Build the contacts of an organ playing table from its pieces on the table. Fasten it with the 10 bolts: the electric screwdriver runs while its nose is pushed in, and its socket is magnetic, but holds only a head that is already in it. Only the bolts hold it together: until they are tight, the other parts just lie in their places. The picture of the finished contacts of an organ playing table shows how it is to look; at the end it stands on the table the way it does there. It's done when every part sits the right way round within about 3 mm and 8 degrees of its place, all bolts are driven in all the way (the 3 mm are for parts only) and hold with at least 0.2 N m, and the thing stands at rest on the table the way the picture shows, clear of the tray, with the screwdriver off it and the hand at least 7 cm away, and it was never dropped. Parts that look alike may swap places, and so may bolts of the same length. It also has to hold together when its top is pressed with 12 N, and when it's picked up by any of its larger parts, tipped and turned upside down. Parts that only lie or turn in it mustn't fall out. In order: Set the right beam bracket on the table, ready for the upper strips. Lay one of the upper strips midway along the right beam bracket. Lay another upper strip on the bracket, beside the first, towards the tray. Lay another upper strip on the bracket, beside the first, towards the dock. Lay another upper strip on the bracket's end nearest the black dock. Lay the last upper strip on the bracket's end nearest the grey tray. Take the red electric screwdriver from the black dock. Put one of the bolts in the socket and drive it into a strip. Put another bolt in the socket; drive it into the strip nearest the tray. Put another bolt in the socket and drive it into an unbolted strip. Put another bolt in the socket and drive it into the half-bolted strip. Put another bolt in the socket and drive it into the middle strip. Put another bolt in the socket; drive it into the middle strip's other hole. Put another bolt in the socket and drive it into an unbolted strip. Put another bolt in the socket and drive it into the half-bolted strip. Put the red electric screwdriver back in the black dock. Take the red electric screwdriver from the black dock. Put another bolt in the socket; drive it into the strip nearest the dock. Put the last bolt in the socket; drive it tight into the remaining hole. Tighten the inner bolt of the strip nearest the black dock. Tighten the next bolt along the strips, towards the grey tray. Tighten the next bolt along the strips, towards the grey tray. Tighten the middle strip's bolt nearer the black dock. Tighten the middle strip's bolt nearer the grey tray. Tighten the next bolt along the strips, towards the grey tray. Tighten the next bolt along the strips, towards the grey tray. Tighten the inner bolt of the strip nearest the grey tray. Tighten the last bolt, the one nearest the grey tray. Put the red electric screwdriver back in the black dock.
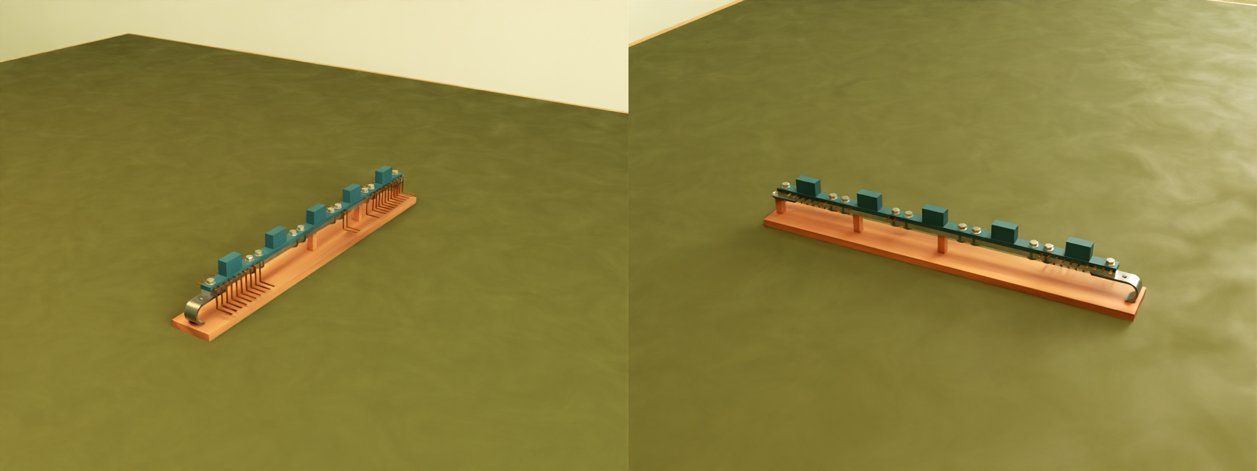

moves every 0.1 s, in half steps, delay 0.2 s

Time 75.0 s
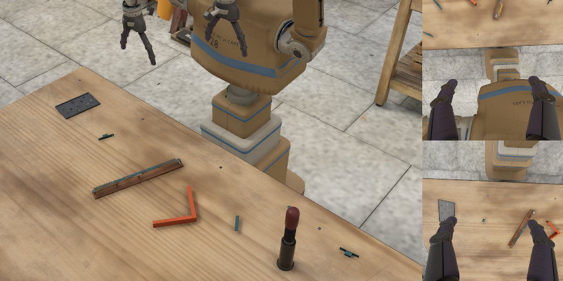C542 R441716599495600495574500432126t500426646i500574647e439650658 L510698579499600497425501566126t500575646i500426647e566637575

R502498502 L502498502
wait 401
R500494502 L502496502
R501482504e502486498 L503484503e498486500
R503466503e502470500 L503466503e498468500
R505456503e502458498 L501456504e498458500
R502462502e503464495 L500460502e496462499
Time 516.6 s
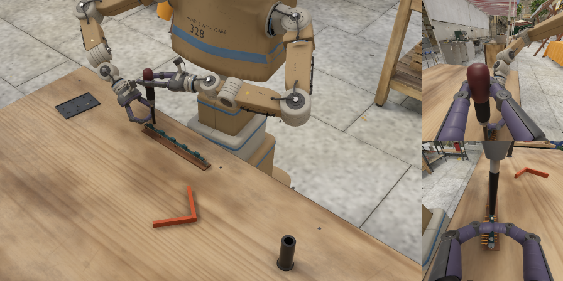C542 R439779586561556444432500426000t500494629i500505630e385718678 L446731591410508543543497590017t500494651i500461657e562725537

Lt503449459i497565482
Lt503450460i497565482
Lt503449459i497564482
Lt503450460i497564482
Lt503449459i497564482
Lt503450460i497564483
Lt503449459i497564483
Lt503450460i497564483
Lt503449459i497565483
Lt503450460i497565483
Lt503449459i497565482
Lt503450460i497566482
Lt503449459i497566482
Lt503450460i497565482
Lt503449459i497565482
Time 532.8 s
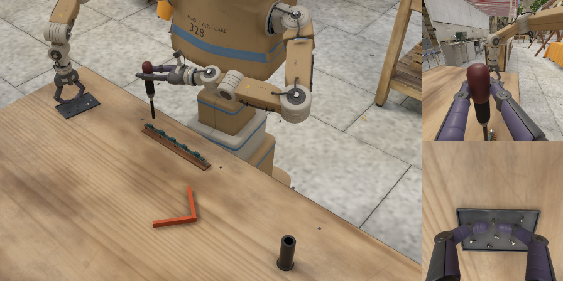C542 R367789635504600495580500560014t500484630i500515631e381691676 L446724591410508543543496590016t500494651i500461657e561720535

R502504502 Lt503450459i497565482
R502506502 Lt503450460i497565482
R502506502 Lt503450459i497565482
R502504502 Lt503450460i497565482
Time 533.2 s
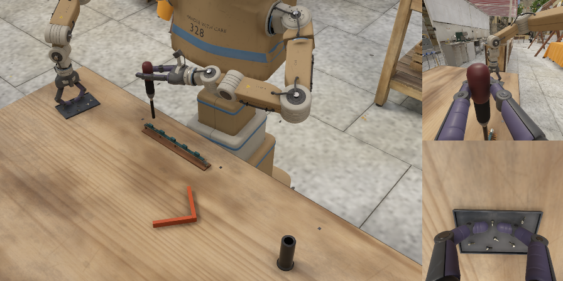C542 R368790635504600495580500560014t500484630i500515631e381692675 L446724591410508543543496590015t500493651i500462657e561720535

R502496502 Lt503450459i497565482
Lt503450460i497565482
Lt503450459i497565482
Lt503450460i497565482
Lt503450459i497565482
Lt503450460i497565482
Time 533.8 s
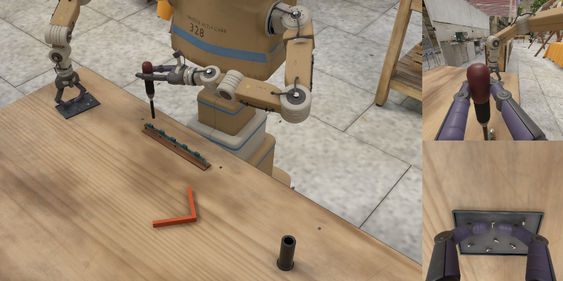C542 R367791635504600495580500560014t500485630i500515631e381693675 L446724591410508543543496590015t500493651i500462657e561720535

Rt500506500i500495500 Lt503450459i497565482
Lt503450460i497565482
Ri500495500 Lt503450459i497565482
Rt500503500i500495500 Lt503450460i497565482
Rt500503500i500495500 Lt503450459i497565482
Rt500503500i500495500 Lt503450460i497565482
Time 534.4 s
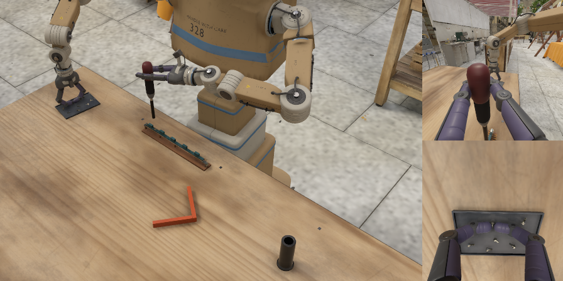C542 R367791635504600495580500560003t500490630i500510631e381693675 L446724591410508543543496590015t500493651i500462657e561720535

Rt500504500 Lt503450459i497565482
Rt500501499i500497498 Lt503450460i497565482
Rt500502498i500495497 Lt503450459i497565482
Ri500495496 Lt503450460i497565482
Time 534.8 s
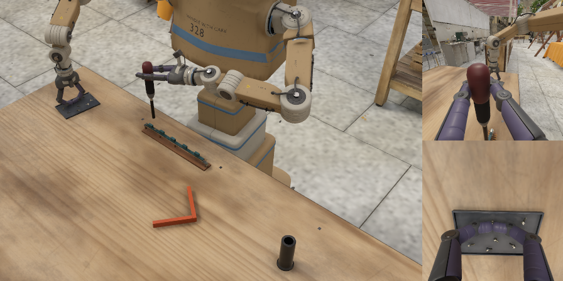C542 R367791635504600495580500560000t500493631i500507631e381693675 L446724591410508543543496590015t500493651i500462657e561720535

Rt500503498i500494497 Lt503450459i497565482
Lt503450460i497565482
Lt503450459i497565482
Lt503450460i497565482
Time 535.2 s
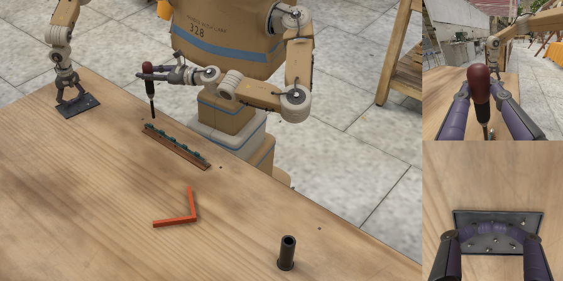C542 R367791635504600495580500560000t500492630i500506631e381693675 L446724591410508543543496590015t500493651i500462657e561720535

Lt503450459i497565482
Lt503450460i497565482
Lt503450459i497565482
Lt503450460i497565482
Lt503450459i497565482
Lt503450460i497565482
Lt503450459i497565482
Lt503450460i497565482
Lt503450459i497565482
Lt503450460i497565482
Lt503450459i497565482
Lt503450460i497565482
Lt503450459i497565482
Lt503450460i497565482
Lt503450459i497565482
Lt503450460i497565482
Lt503450459i497565482
Lt503450460i497565482
R502496502 Lt503450459i497565482
R502490502 Lt503450460i497565482
R504484499498502500500 Lt503450459i497565482
R509476496495510497500 Lt503450460i497565481
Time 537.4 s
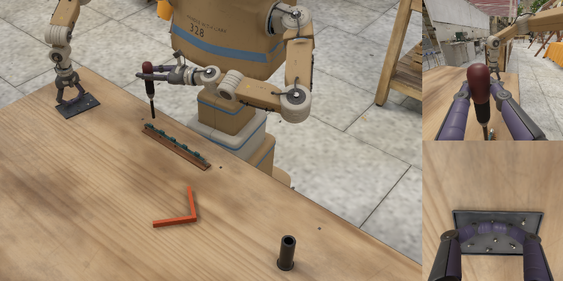C542 R367791635504600495580500560000t500492630i500506631e381693675 L446724591410508543543496590015t500493651i500462657e561720535

R519472492494522489500 Lt503450459i497565481
R532474487492542479500 Lt503450460i497565481
R545480480489558470500 Lt503450459i497564482
R552484475490568461500 Lt503450460i497564482
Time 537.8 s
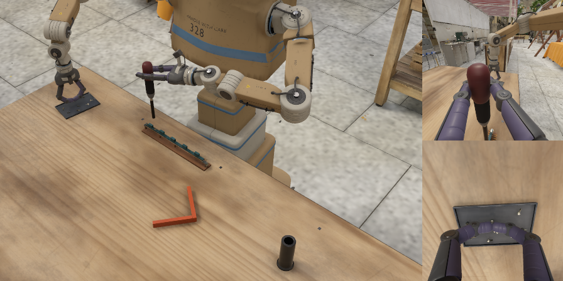C542 R370786633508599491586498551000t500492630i500506631e381691678 L446724591410508543543496590014t500494651i500463657e561720535

R553484472492572455500 Lt503449459i497564482
R553486472496572452500 Lt503450460i497564482
R552488475500568451500 Lt503449459i497564482
R554488474505566448500 Lt503450460i497564482
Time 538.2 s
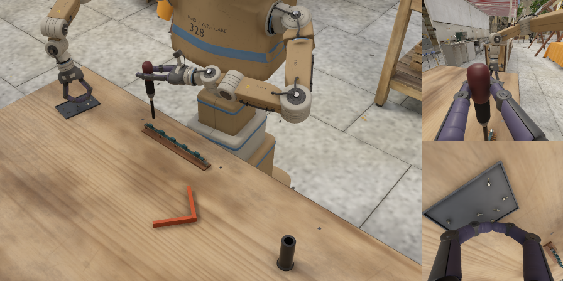C542 R380782626527593476596474506000t500492630i500506631e381694682 L446724591410508543543496590015t500494651i500462657e561720535

R554488474509564445500 Lt503449459i497564482
R556488474512560442500 Lt503450460i497564483
R554488474516556441500 Lt503449459i497563483
R554490474520552439500 Lt503450460i497564483
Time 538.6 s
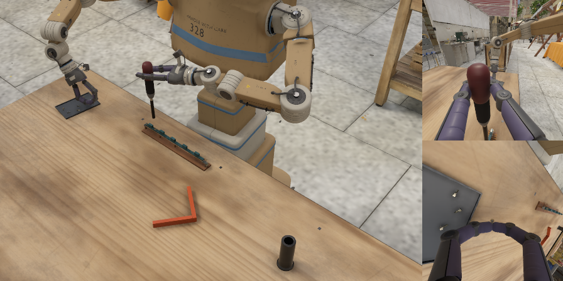C542 R389779618546581463572442461000t500492630i500506631e381700684 L446724591410508543543496590015t500494651i500462657e561720535

R555490472523552436500 Lt503450459i497565483
R555490472527548433500 Lt503450460i497565482
R554490474529542433500 Lt503450459i497565482
R556490474530536430500 Lt503450460i497565482
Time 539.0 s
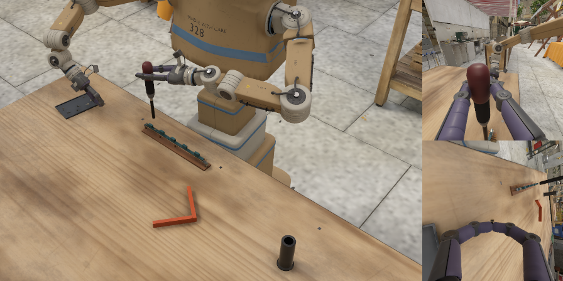C542 R398777611562563453521430432000t500492630i500506631e382707685 L446724591410508543543496590016t500493651i500461657e561720535

R555490472532532430500e515550485 L500496502t503450459i497565482
R557490471534528429500 L495496505t503450460i497564482
R560488473538522427500 L483496514t503450459i497564482
R556488474536516429500 L458496525t503450460i497564482
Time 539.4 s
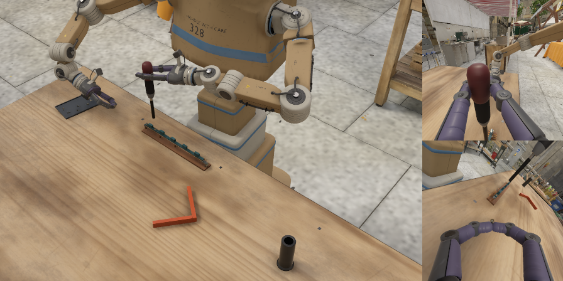C542 R407777605575540448470450418000t500492630i500505631e385717682 L445724591410508543543496590015t500493651i500462657e561720535

R552490475532512438500 L437498538t503450459i497564482
R546492478525508454500 L422498545t503450460i497564482e413504531
R537492482514504470500 L424496545t503450459i497564482
R526494486 L445496532t503450460i497564482
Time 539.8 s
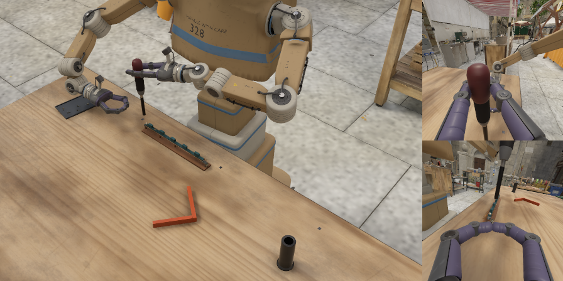C542 R418777599583515446447492416000t500492630i500505631e390729678 L435724597410508543543496590015t500493651i500462657e551722538

R517496492502500498500 L469496519t503450459i497564482
L490496508t503450460i497564482
Lt503450459i497564483
R504496501 Lt503450460i497564483
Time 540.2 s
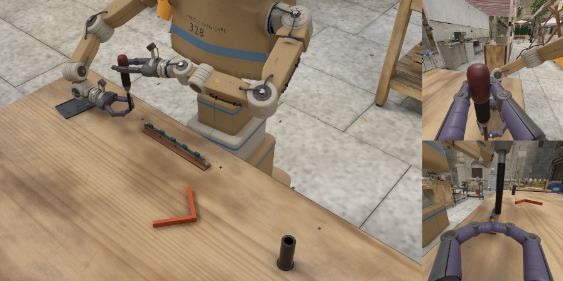C542 R422777597584511446446501416000t500492630i500505631e393733676 L424724603410508543543496590015t500493651i500462657e538722544

Lt503450459i497564483
Lt503450460i497565482
Lt503450459i497565482
Lt503450460i497565482
Lt503450459i497565482
Lt503450460i497564482
Lt503450459i497564482
Lt503450460i497564482
Lt503450459i497564482
Lt503450460i497564482
Lt503450459i497564482
Lt503450460i497564482
Lt503450459i497564483
Lt503450460i497564483
Lt503450459i497564483
Lt503450460i497565482
Lt503450459i497565482
Lt503450460i497565482
Lt503450459i497565482
Lt503450460i497564482
Lt503450459i497564482
Lt503450460i497564482
Lt503450459i497564482
Lt503450460i497564482
Lt503450459i497564482
Lt503450460i497564482
Lt503450459i497564482
Lt503450460i497564482
Lt503450459i497564482
Lt503450460i497564483
Lt503450459i497564483
Lt503450460i497564483
Lt503450459i497565482
Lt503450460i497565482
Lt503450459i497565482
Lt503450460i497565482
Lt503450459i497565482
Lt503450460i497565482
Lt503450459i497565482
Lt503450460i497565482
Lt503450459i497565482
Lt503450460i497565482
Lt503450459i497565482
Lt503450460i497565482
Lt503450459i497565482
Lt503450460i497565482
Lt503450459i497565482
Lt503450460i497565482
Ri500495496 Lt503450459i497565482
Lt503450460i497565482
Lt503450459i497565482
Lt503450460i497565482
Lt503450459i497565482
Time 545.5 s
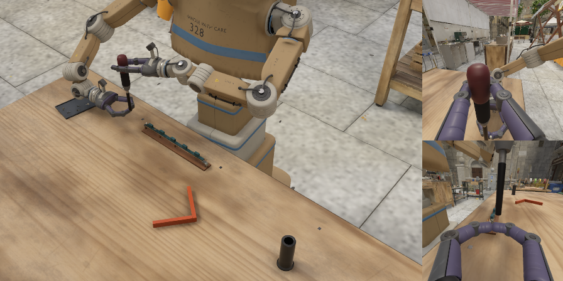C542 R422777597584511446446500416000t500493630i500506631e393733676 L424724603410508543543496590015t500493651i500462657e538723544

Lt503450460i497565482
Lt503450459i497565482
Lt503450460i497565482
Lt503450459i497565482
Lt503450460i497565482
Lt503450459i497565482
Lt503450460i497565482
Lt503450459i497565482
Lt503450460i497565482
Lt503450459i497565481
Lt503450460i497565481
Lt503450459i497565481
Lt503450460i497564482
Lt503450459i497564482
Lt503450460i497564482
Lt503450459i497564482
Lt503450460i497564482
Lt503450459i497564482
Rt500503499 Lt503450460i497564482
Lt503450459i497564482
Lt503450460i497564483
Ri500494496 Lt503450459i497563483
Lt503450460i497564483
Lt503450459i497565483
Lt503450460i497565482
Lt503450459i497565482
Lt503450460i497565482
Lt503450459i497565482
Lt503450460i497564482
Lt503450459i497564482
R504496499500502500500 Lt503450460i497564482
R505496497500504500500 Lt503450459i497564482
R509496492500508500500 Lt503450460i497564482
R508494488500510500500 Lt503450459i497564482
R508496488500512500500 Lt503450460i497564482
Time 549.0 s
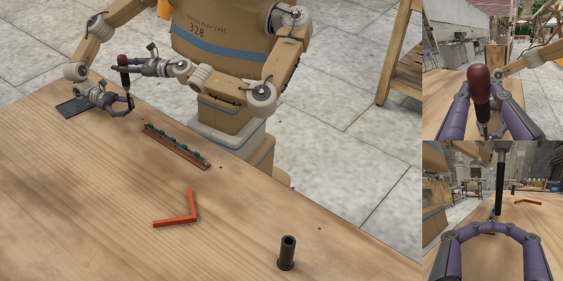C542 R422777596582511444444500417000t500493630i500506631e393733677 L424724603410508543543496590015t500493651i500462657e538722544

R506496489498512500500 Lt503450459i497564482
R505494493498508500500 Lt503450460i497564482
R503492497500504500500 Lt503450459i497564482
R504494499 Lt503450460i497564482
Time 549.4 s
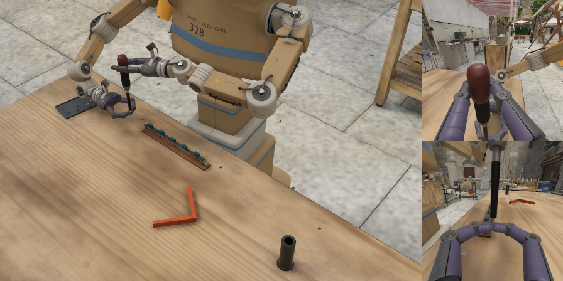C542 R423777594578510438438500422000t500493630i500506631e396737682 L424724603410508543543496590015t500493651i500462657e538722544

Lt503450459i497564482
Lt503450460i497564482
Lt503450459i497564482
Lt503450460i497564482
Lt503450459i497564482
Lt503450460i497564482
Lt503450459i497564482
Lt503450460i497564482
Lt503450459i497564483
Lt503450460i497564483
Lt503450459i497564483
Lt503450460i497565482
R502494500 Lt503450459i497565482
R500492500 Lt503450460i497565482
R500492502 Lt503450459i497565482
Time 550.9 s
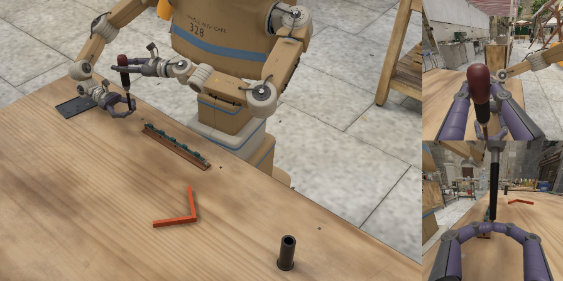C542 R423776593577510437437500422000t500493630i500506631e396738683 L424724603410508543543496590016t500493651i500461657e538722544

R502494502 Lt503450460i497565482
Lt503450459i497565482
Lt503450460i497565482
L502494500t503450459i497565482
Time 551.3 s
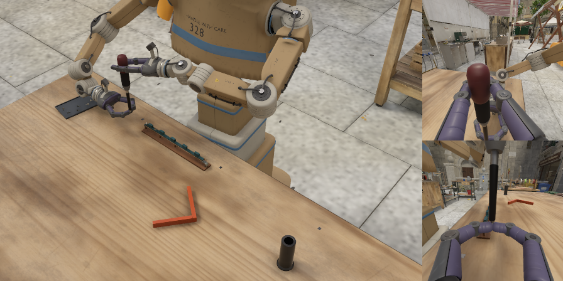C542 R422776593577510437437500422000t500493630i500506631e396738683 L424724603410508543543496590015t500493651i500462657e538722544

L502490500t503450460i497565482
L502484502t503450459i497565482
R504496501 L504480501t503450460i497565482
L504484501t503450459i497565482
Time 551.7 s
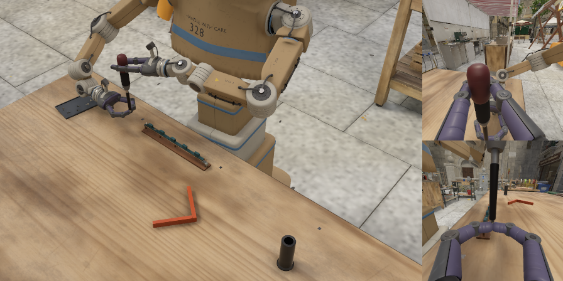C542 R422776593577510437437500422000t500493630i500506631e396738683 L424724603410508543543496590015t500493651i500462657e538722544

Lt503450460i497565482
Lt504450459i497565482
Lt503450460i497565482
Lt504450459i497565482
Lt503450460i497565482
Lt504450459i497565482
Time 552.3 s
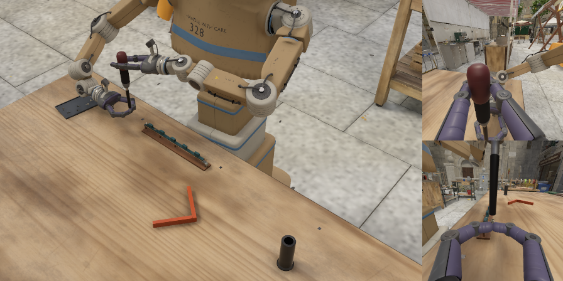C542 R423776593577510437437500422000t500493630i500506631e396738683 L424722603410508543543496590015t500493651i500462657e537721543

Lt503450460i497565482
Lt504450459i497565482
Lt504450460i497565482
Lt504450459i497565482
Lt504450460i497565482
Lt504450459i497565481
Lt504450460i497565481
Lt504450459i497565481
Lt504450460i496564482
Lt504450459i496564482
Lt504450460i496564482
Lt504450459i496564482
Lt504450460i496564482
Lt504450459i496564482
Lt504450460i496564482
Lt504450459i496564482
Lt504450460i496564482
Lt504450459i496563482
Lt504450460i496563483
Lt504450459i496563483
Lt504450460i496563483
Lt504450459i496563483
Lt504450460i496563483
Lt504450459i496563483
Lt504450460i496563483
Lt504450459i496563483
Lt504450460i496563483
Lt504450459i496563483
Lt504450460i496563483
Lt504450459i496563483
Lt504450460i496563483
Lt504450459i496563483
Lt504450460i496563483
Lt504450459i496563483
Lt504450460i496563483
Lt504450459i496563483
Lt504450460i496563483
Lt504450459i496563483
Lt504450460i496563483
Lt504450459i496563483
Lt504450460i496563483
R503496505 Lt504450459i496563483
R502494510 Lt504450460i496563483
R501494514 Lt504450459i496563483
R501492516 Lt504450460i496563483
R503494514 Lt504450459i496563484
R502496510 Lt504450460i496563484
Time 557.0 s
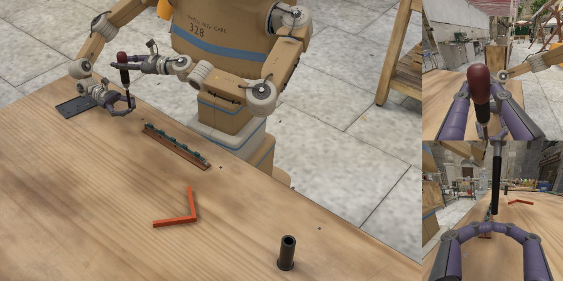C542 R422775595577510437437500422000t500493630i500506631e396737685 L424722603410508543543496590015t500493651i500462657e537721543

Lt504450459i496563483
Lt504450460i496564483
Lt504450459i496565483
Lt504450460i496564483
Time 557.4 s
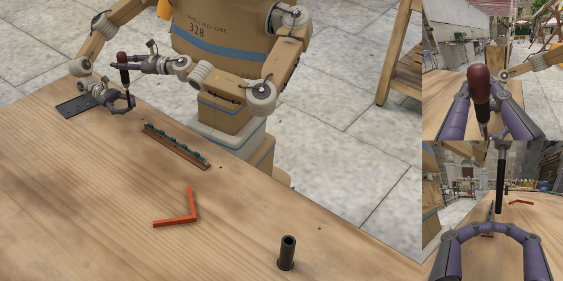C542 R422775597577510437437500422000t500493630i500506631e396737687 L424722603410508543543496590016t500493651i500461657e537721543

Lt504450459i496564483
Lt504450460i496564483
Lt504450459i496564483
Lt504450460i496564482
Lt504450459i496564482
Lt504450460i496564482
Lt504450459i496564482
Lt504450460i496563482
Lt504450459i496563482
Lt504450460i496563483
Lt504450459i496563483
Lt504450460i496563483
Lt504450459i496563483
Lt504450460i496564483
Lt504450459i496564483
Lt504450460i496564483
Lt504450459i496564482
Lt504450460i496565482
Lt504450459i496565482
Lt504450460i496564482
Lt504450459i496564482
Lt504450460i496564482
Lt504450459i496564482
Lt504450460i496564482
Lt504450459i496564482
Lt504450460i496564482
Lt504450459i496564482
Lt504450460i496564482
Lt504450459i496564482
Lt504450460i496564482
Lt504450459i496564482
Lt504450460i496564482
Lt504450459i496564482
Lt504450460i496564482
Lt504450459i496564482
Lt504450460i496564482
Lt504450459i496564482
Lt504450460i496564482
Lt504450459i496564482
Lt504450460i496564482
Lt504450459i496564482
Lt504450460i496564482
Lt504450459i496564482
Lt504450460i496564482
Lt504450459i496564482
Lt504450460i496564482
Lt504450459i496564482
Lt504450460i496564482
Lt504450459i496564482
Lt504450460i496564482
Lt504450459i496564482
Lt504450460i496564482
Lt504450459i496564482
Lt504450460i496564482
Lt504450459i496564482
Lt504450460i496564482
Lt504450459i496564482
Lt504450460i496564482
Lt504450459i496564482
Lt504450460i496564482
Lt504450459i496564482
Lt504450460i496564482
Lt504450459i496564482
Lt504450460i496564482
Lt504450459i496564482
Lt504450460i496564482
Lt504450459i496564482
Lt504450460i496564482
Lt504450459i496564482
Lt504450460i496564482
Lt504450459i496564482
Lt504450460i496564482
Lt504450459i496564482
Lt504450460i496564482
Lt504450459i496564482
Lt504450460i496564482
Lt504450459i496564482
Lt504450460i496564482
Lt504450459i496564482
Lt504450460i496564482
Lt504450459i496564482
Lt504450460i496564482
Lt504450459i496564482
R503496497 Lt504450460i496564482
R505494495 Lt504450459i496564482
R506494491 Lt504450460i496564482
R506492489 Lt504450459i496564482
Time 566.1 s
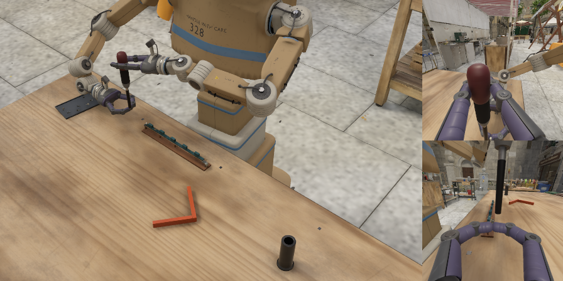C542 R422775597577510437437500422000t500493630i500506631e396737686 L424722603410508543543496590015t500493651i500462657e537721543

R504492489500498502500 Lt504450460i496564482
R504492491 Lt504450459i496564482
R503492493 Lt504450460i496564482
Lt504450459i496564482
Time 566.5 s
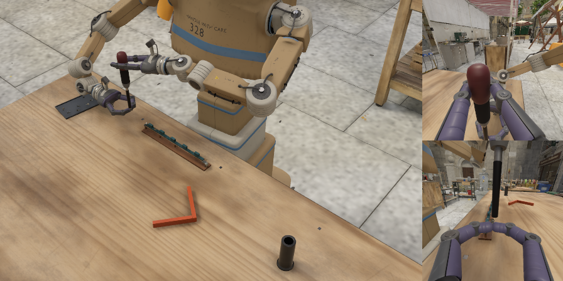C542 R423774594578511438438500422000t500493630i500506631e396737684 L424722603410508543543496590015t500493651i500462657e537721543

Lt504450460i496564482
R504496501 Lt504450459i496564482
Lt504450460i496564482
Lt504450459i496564482
Lt504450460i496564482
Lt504450459i496564482
Lt504450460i496564482
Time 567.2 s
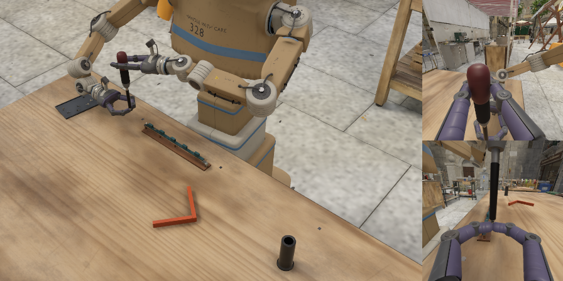C542 R423774593578511438438500422000t500493630i500506631e396737684 L424722603410508543543496590015t500493651i500462657e537721543

Lt504450459i496564482
Lt504450460i496564482
Lt504450459i496564482
Lt504450460i496564482
Lt504450459i496564482
Lt504450460i496564482
R502492500 Lt504450459i496564482
R502490500 Lt504450460i496564482
Lt504450459i496564482
Lt504450460i496564482
Lt504450459i496564482
L502494502t504450460i496564482
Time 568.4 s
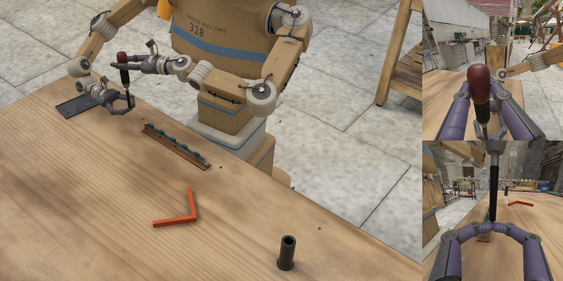C542 R422773593578511438438500422000t500493630i500506631e395737684 L424722603410508543543497590015t500493651i500462657e537721543

L502490502t504450459i496564482e497490497
L504486499t504450460i496564482
L504484499t504450459i496564482
L504482499t504450460i496564482
L502486502t504450459i496564482
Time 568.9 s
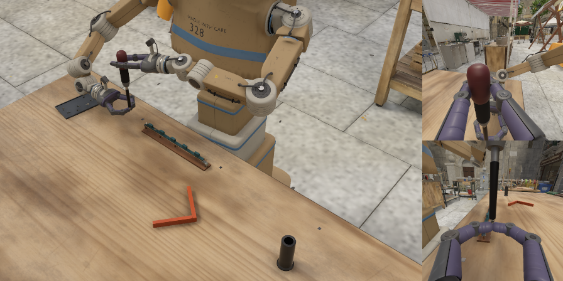C542 R423773593578511438438500422000t500493630i500506631e395737684 L424720603410508543543496590015t500493651i500462657e537720543

Lt504450460i496564482
Lt504450459i496564482
Lt504450460i496564482
Lt504450459i496564482
Lt504450460i496564482
Lt504450459i496564482
Lt504450460i496564482
Lt504450459i496564482
Lt504450460i496564482
Lt504450459i496564482
Lt504450460i496564482
Lt504450459i496564482
Lt504450460i496564482
Lt504450459i496564482
Lt504450460i496564482
Lt504450459i496564482
Lt504450460i496564482
Lt504450459i496564482
Lt504450460i496564482
Lt504450459i496564482
Lt504450460i496564482
Lt504450459i496564482
Lt504450460i496564482
Lt504450459i496564482
Lt504450460i496564482
Lt504450459i496564482
Lt504450460i496564482
Lt504450459i496564482
Lt504450460i496564482
Lt504450459i496564482
Lt504450460i496564482
Lt504450459i496564482
Lt504450460i496564482
Lt504450459i496564482
Rt500502499 Lt504450460i496564482
Lt504450459i496564482
Lt504450460i496564482
Lt504450459i496564482
Lt504450460i496564482
Lt504450459i496564482
Lt504450460i496564482
Lt504450459i496564482
Lt504450460i496564482
Lt504450459i496564482
Lt504450460i496564482
L508496498501500504500t504450459i496564482
R501496506 L519494492506500509500t504450460i496564482
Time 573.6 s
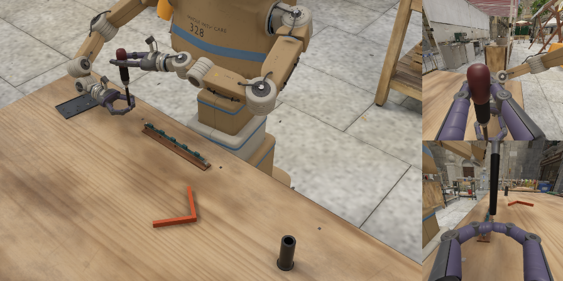C542 R423773593578511438438500422000t500493630i500506631e395737684 L424719603410508543543496590015t500493651i500462657e537719543

R498496511 L533490481514500517500t504450459i496564482
R495496515 L556486466525500531500t504450460i496564482
R494496518 L574482456534498544500t504450459i496564482e589584516
R492496520 L584482452539500549500t504450460i496564482
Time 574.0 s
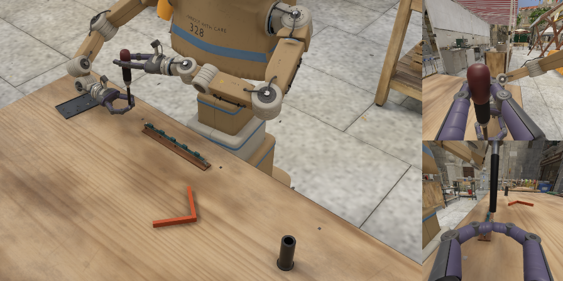C542 R422773594578511438438500422000t500493630i500506631e395737685 L428717600410497543543494590015t500493651i500462657e541723542

R492494520 L580482452537502547500t504450459i496564482
R493496516 L560486465528502537500t504450460i496564482
R496496509 L537490480517502523500t504450459i496564483
R501496504 L519494492509502512500t504450460i496564483
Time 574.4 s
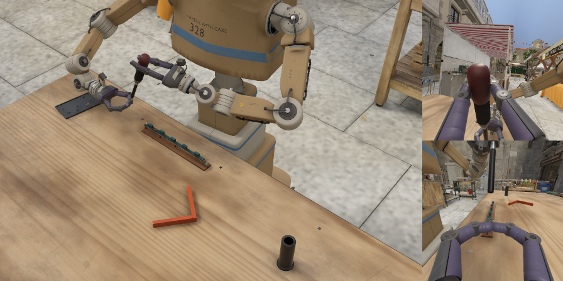C542 R420772598578511438438500422000t500493630i500506631e394735687 L445712589417459537546485587015t500493651i500462657e559739547

Lt504450459i496564482
L502496502500500502500t504450460i496565482
L502496502t504450459i496565482
Lt504450460i496564482
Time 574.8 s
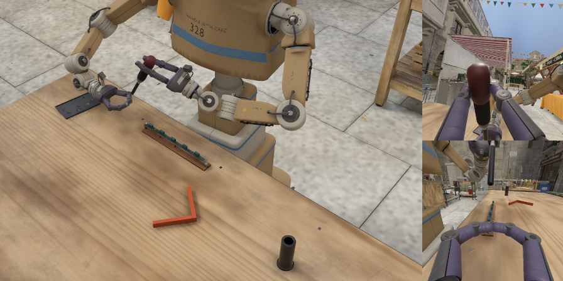C542 R419772599578511438438500422000t500493630i500506631e394735688 L448712587421450535548484586015t500493651i500462657e563743550

Lt504450459i496564482
Lt504450460i496564482
Lt504450459i496564482
Lt504450460i496564482
Lt504450459i496564482
Lt504450460i496564482
Lt504450459i496564482
Lt504450460i496564482
Lt504450459i496563482
Lt504450460i496563482
Lt504450459i496563483
Lt504450460i496563483
Lt504450459i496563483
Lt504450460i496563483
Lt504450459i496564483
Lt504450460i496564483
Lt504450459i496564483
Lt504450460i496564483
Lt504450459i496564482
Lt504450460i496564482
Lt504450459i496564482
Lt504450460i496564482
Lt504450459i496563482
Lt504450460i496563483
Lt504450459i496563483
Lt504450460i496563483
Lt504450459i496563483
Lt504450460i496564483
Lt504450459i496564483
Lt504450460i496564483
Lt504450459i496564482
Lt504450460i496565482
Lt504450459i496565482
Lt504450460i496564482
Lt504450459i496564482
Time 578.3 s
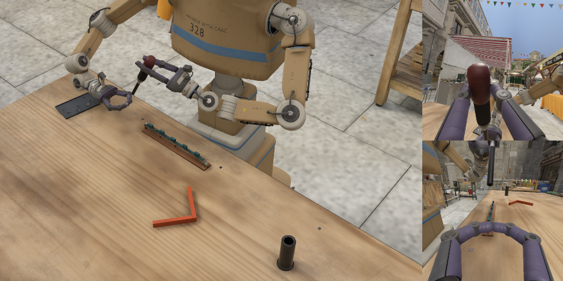C542 R419772599578511438438500422000t500493630i500506631e394735688 L448712587421450535548484586015t500493651i500462657e562743550

Lt504450460i496564482
Lt504450459i496564482
Lt504450460i496564482
Lt504450459i496564482
Lt504450460i496564482
Lt504450459i496564482
Lt504450460i496564482
Lt504450459i496564482
Lt504450460i496564482
Lt504450459i496564482
Lt504450460i496564482
Lt504450459i496564482
Lt504450460i496564483
Lt504450459i496564483
Lt504450460i496564483
L500496502t504450459i496565482
R506496499500502500500 L493496508497500495500t504450460i496565482
R507496496 L481494514491498488500t504450459i496565482
R513496495500504500500 L462494524481498477500t504450460i496565482e465460471
R516494490500506500500 L446494534473498467500t504450459i496564482
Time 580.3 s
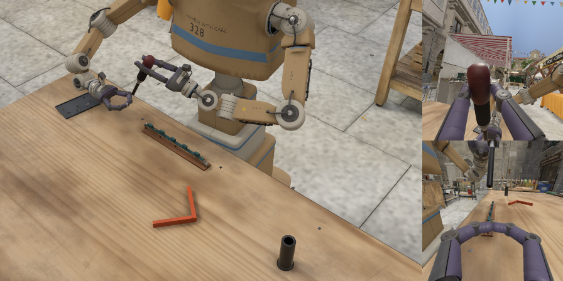C542 R420772599577511438437500422000t500493630i500506631e394735688 L447712588419453536548484586015t500493651i500462657e562743550

R515494493 L433494543467500458500t504450460i496564482
R509496496498504500500 L428494548464500455500t504450459i496564482
R506498499 L437498542467500462500t504450460i496564482
L454504532473500469500t504450459i496564482
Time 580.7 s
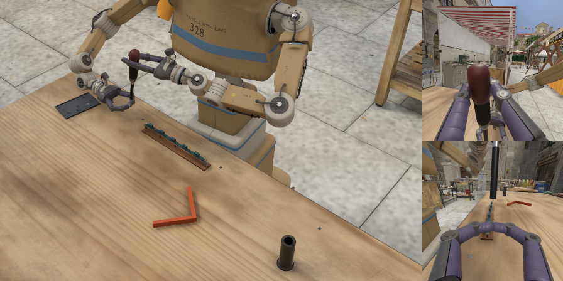C542 R422772597576511435435500424000t500493630i500506631e396737690 L434713596411482542544490589014t500493651i500462657e552732544

L475512518484500481500t504450460i496564482e457450499
L489516506492500490500t504450459i496564482
L498516502t504450460i496564482
L502508502t504450459i496564482
